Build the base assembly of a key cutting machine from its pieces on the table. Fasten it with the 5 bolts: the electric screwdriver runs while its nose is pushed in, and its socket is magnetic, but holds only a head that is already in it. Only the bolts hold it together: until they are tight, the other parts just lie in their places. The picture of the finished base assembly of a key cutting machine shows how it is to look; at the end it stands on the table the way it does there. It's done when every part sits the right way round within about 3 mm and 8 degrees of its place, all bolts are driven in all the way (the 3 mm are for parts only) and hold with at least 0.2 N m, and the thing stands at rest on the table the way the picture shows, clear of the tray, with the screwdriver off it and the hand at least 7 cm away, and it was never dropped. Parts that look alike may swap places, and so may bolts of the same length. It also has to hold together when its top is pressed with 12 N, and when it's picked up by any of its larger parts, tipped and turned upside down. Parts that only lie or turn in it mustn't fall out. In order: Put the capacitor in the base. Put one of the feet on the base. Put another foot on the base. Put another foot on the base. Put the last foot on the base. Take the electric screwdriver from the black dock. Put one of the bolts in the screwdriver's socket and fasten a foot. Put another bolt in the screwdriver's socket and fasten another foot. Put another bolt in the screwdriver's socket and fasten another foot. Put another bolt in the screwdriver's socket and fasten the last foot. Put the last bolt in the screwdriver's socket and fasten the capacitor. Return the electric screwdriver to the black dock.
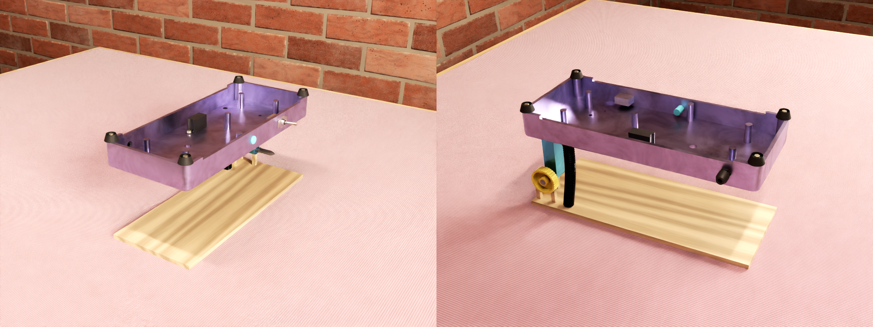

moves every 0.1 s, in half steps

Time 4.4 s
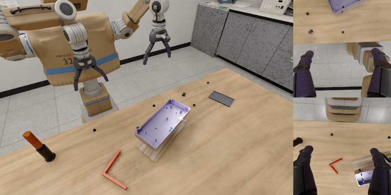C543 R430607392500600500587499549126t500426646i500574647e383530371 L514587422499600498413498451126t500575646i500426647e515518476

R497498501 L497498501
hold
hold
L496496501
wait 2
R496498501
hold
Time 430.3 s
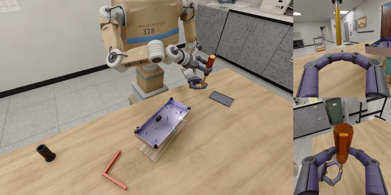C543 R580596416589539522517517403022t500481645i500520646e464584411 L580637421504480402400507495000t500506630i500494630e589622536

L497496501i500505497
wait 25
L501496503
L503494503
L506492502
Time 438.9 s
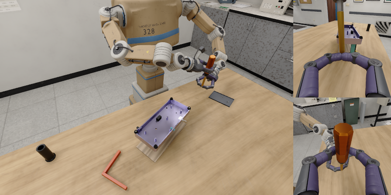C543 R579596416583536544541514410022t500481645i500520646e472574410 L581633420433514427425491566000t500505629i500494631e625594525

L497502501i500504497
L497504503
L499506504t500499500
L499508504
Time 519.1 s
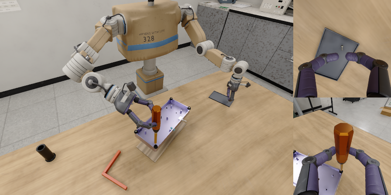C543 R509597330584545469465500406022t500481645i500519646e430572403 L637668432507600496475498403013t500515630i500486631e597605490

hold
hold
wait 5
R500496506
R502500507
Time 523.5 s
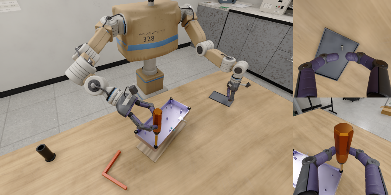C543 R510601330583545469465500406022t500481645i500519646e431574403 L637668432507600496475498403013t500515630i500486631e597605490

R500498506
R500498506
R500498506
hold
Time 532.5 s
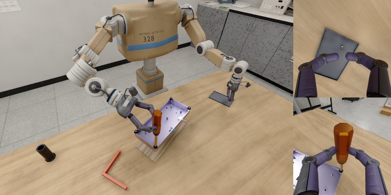C543 R509603330583545468464499407022t500481645i500519646e430576404 L637668432507600496475498403013t500515630i500486631e597605490

hold
R502492507
hold
hold
R500496506e505488497
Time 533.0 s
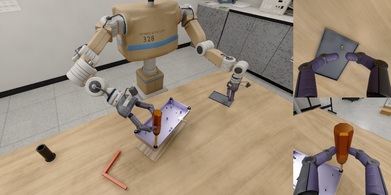C543 R509603330583545468464499407022t500481645i500519646e430576404 L637668432507600496475498403013t500515630i500486631e597605490

R501498504 Le503494497
R501498504
R500502506
hold
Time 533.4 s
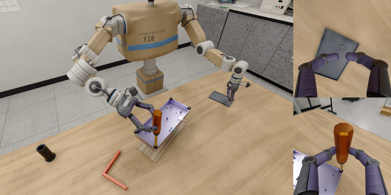C543 R509603330583545468464499407022t500481645i500519646e430576404 L637667432507600496475498403013t500515630i500486631e597605490

hold
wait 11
R502494507
R500494506
R498492506
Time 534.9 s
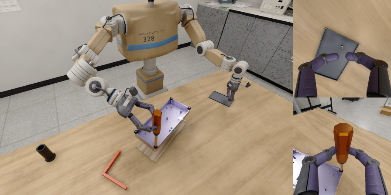C543 R509603330583545468464499407022t500481645i500519646e430576404 L637668432507600496475498403013t500515630i500486631e597605490

hold
hold
hold
R503494505
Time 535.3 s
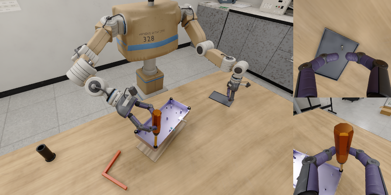C543 R509603330583545468464499407022t500481645i500519646e429576404 L637668432507600496475498403013t500515630i500486631e597605490

R503496505
hold
R500498506
R500500506
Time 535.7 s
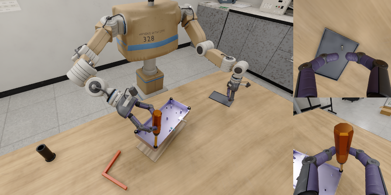C543 R509603330583545468464499407022t500481645i500519646e430576404 L637668432507600496475498403013t500515630i500486631e597605490

hold
hold
hold
hold
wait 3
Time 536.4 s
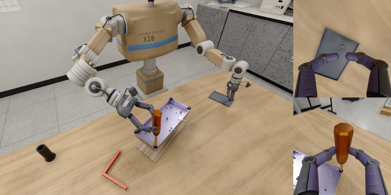C543 R509603330583545468464499407022t500481645i500519646e430576404 L637668432507600496475498403013t500515630i500486631e597605490

hold
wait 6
R501500504
R501504504
R502506507
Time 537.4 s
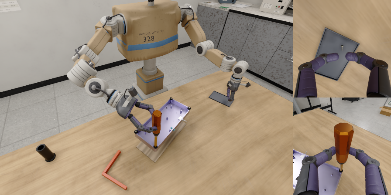C543 R509603330583545468464499407022t500481645i500519646e430576404 L637668432507600496475498403013t500515630i500486631e597605490

R502508507
R500510506
hold
R499508504
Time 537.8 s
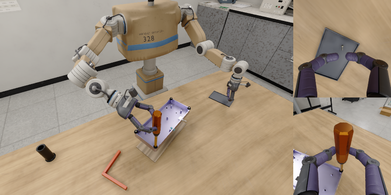C543 R509604330584544467464499407022t500481645i500519646e430577404 L637668432507600496475498403013t500515630i500486631e597605490

hold
hold
R500508506
hold
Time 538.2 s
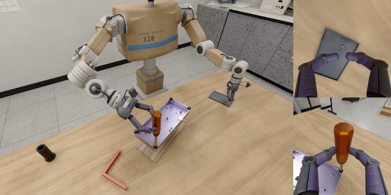C543 R509604330584544467464499407022t500481645i500519646e430577404 L637668432507600496475498403013t500515630i500486631e597605490

hold
R501508504
hold
hold
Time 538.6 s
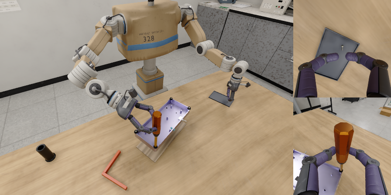C543 R509605330584544467464499407022t500481645i500519646e430577404 L637668432507600496475498403013t500515630i500486631e597605490

hold
R500508506
hold
R501508504
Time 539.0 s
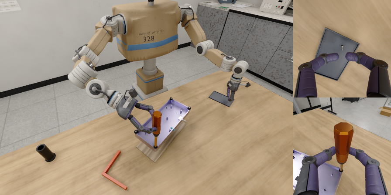C543 R509605330584544467464499407022t500481645i500519646e430577404 L637668432507600496475498403013t500515630i500486631e597605490

R501508504
hold
R500508506501500503500
hold
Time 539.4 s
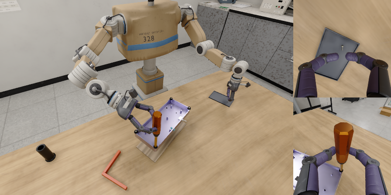C543 R509605330583544468464499407022t500481645i500519646e430577404 L637668432507600496475498403013t500515630i500486631e597605490

R501510504
hold
hold
hold
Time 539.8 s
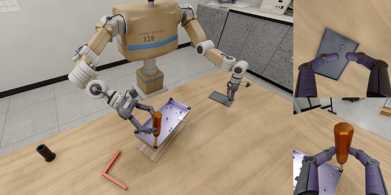C543 R510605330583544468464499407022t500481645i500519646e430577404 L637668432507600496475498403013t500515630i500486631e597605490

hold
hold
R500510506
hold
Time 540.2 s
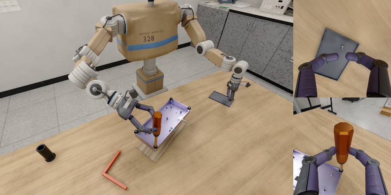C543 R510605330584544468464499407022t500481645i500519646e430577404 L637668432507600496475498403013t500515630i500486631e597605490

R499510504
R499510504
hold
hold
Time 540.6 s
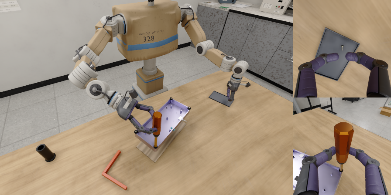C543 R509605330583544468464499407022t500481645i500519646e430577404 L637668432507600496475498403013t500515630i500486631e597605490

hold
Rt500525489i500459475
R501510504t500522491i500457474
Rt500525489i500459476
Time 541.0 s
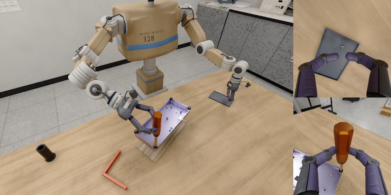C543 R510605330584544468465499406022t500480646i500519645e430577404 L637668432507600496475498403013t500515630i500486631e597605490

Rt500527488
Rt500527487i500461477
hold
hold
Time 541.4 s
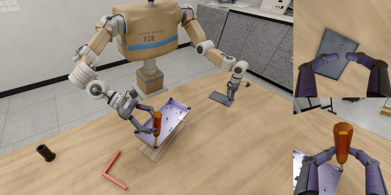C543 R510605330584544468465499407022t500481646i500519645e430577404 L637668432507600496475498403013t500515630i500486631e597605490

hold
hold
hold
hold
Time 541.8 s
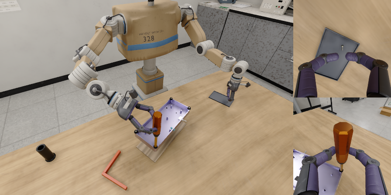C543 R510605330584544468464499407022t500481646i500519645e430577404 L637668432507600496475498403013t500515630i500486631e597605490

hold
R499504504
R499500504
R498490506
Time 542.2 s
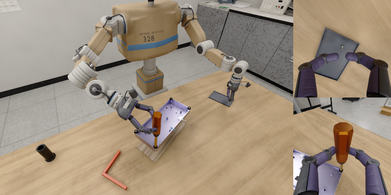C543 R509605330583545468464499407022t500481646i500519645e430577404 L637668432507600496475498403013t500515630i500486631e597605490

R500480506
R500468506
R503456505
R499454508
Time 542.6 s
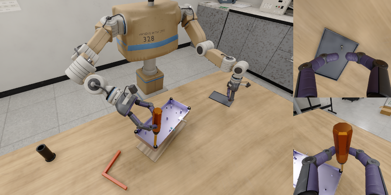C543 R509599330583545468464499407022t500480646i500519645e430574404 L637668432507600496475498403013t500515630i500486631e597605490

R501470509
R500482506
hold
hold
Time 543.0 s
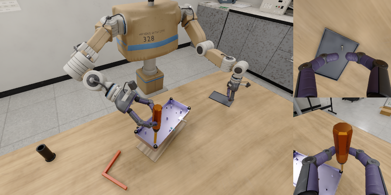C543 R509597330583545468464499407022t500480646i500519645e430573403 L637668432507600496475498403013t500515630i500486631e597605490

hold
hold
hold
Ri500461478
hold
hold
hold
hold
hold
hold
hold
hold
hold
hold
hold
hold
hold
hold
hold
hold
hold
hold
hold
Rt500528487
hold
hold
hold
hold
hold
hold
hold
hold
hold
hold
Rt500528486
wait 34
Ri500462479
hold
hold
hold
hold
hold
hold
L498498506
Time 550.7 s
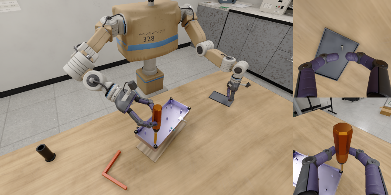C543 R509597330583545468464499407022t500481646i500519645e430573403 L637668432507600496475498403013t500515630i500486631e597605490

L499506504500502500500
L501516504500504500500
L501526504500506500500
L501530504498508499500
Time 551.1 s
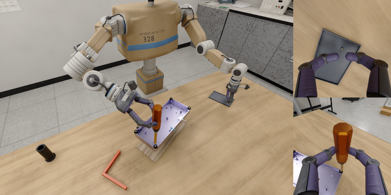C543 R509597330583545468464499407022t500481646i500519645e430573403 L637672432507600497472499404013t500515630i500486631e597604489

L501522504
L498512506
L499502504
hold
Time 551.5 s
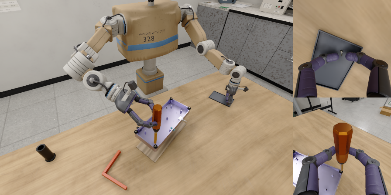C543 R509597330583545468464499407022t500481646i500519645e430573403 L637675431507600496471498404013t500515630i500486631e597603489

hold
hold
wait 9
L498502508500498500500
L498508508
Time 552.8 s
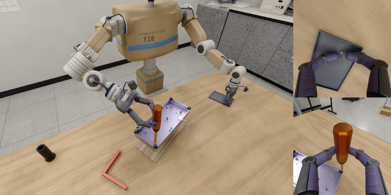C543 R509597330583545468464499407022t500481646i500519645e430573403 L637676432507600496471498404013t500515630i500486631e597603489

L498506508
L498500506
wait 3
Lt500501501
hold
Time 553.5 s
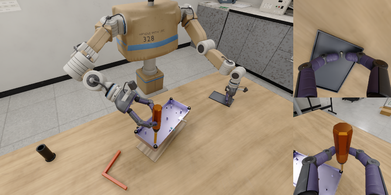C543 R509597330583545468464499407022t500481646i500519645e430573403 L637677431507600496471498404012t500515629i500486630e597602488

Li500499501
hold
L498498508t500501502
Li500499502
hold
Le499474483
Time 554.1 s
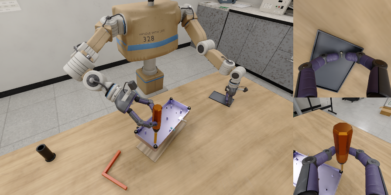C543 R509597330583545468464499407022t500481646i500519645e430573403 L637677431507600496471498404012t500514630i500486631e597603488

Lt500502501
Lt500501500i500501500
L498498508500498500500t500498499i500504498
Lt500495498i500507497
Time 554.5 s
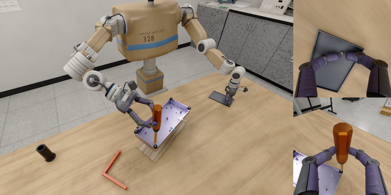C543 R509597330583545468464499407022t500481646i500519645e430573403 L637677432507600496472498404010t500514629i500488630e597600487

L498496508i500508496
Lt500500501i500499501
hold
Li500495503
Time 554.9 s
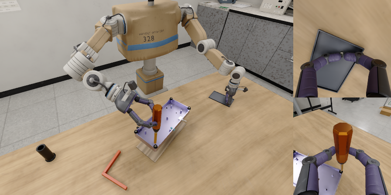C543 R509597330583545468464499407022t500481646i500519645e430573403 L637677432507600496472498404006t500512629i500489630e596601487

hold
hold
Lt500501501
hold
hold
Lt500501501
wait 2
Lt500502501
L498498506
hold
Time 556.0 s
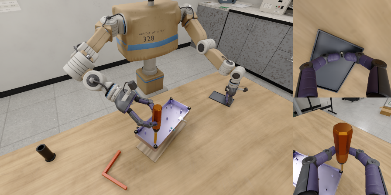C543 R509597330583545468464499407022t500481646i500519645e430573403 L637677432507600496472498404008t500513630i500488630e597600487

hold
L498496508t500500501i500501500
Lt500498499i500504498
Ri500462480 Lt500496498i500507497
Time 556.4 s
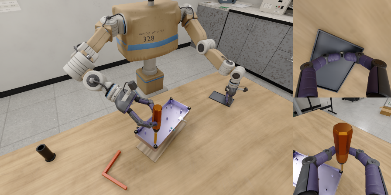C543 R509597330583545468464499407022t500481646i500519645e430573403 L637677432507600496472498404006t500512630i500490629e596601487

Lt500495497i500507496
Rt500528485 Lt500496498i500506497
Ri500461479 Lt500497499i500504499
Rt500528486 Lt500497499
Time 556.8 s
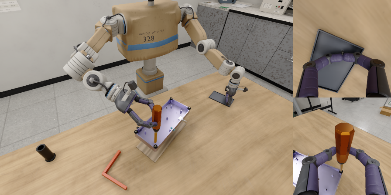C543 R509597330583545468464499407022t500482645i500520646e430573403 L637677432507600496472498404000t500508628i500495627e596601487

Rt500527487i500460478
Lt500496499i500504499
hold
Lt500499501i500499502
Lt500501502i500497503
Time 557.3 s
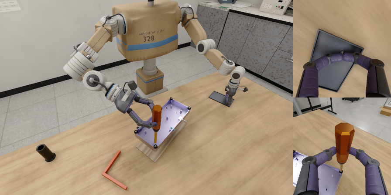C543 R509597330583545468464499407022t500482645i500520646e430573403 L637677432507600496472498404000t500508629i500495628e596601487

Lt500503501i500495503
Li500495503
Li500495503
Li500494503
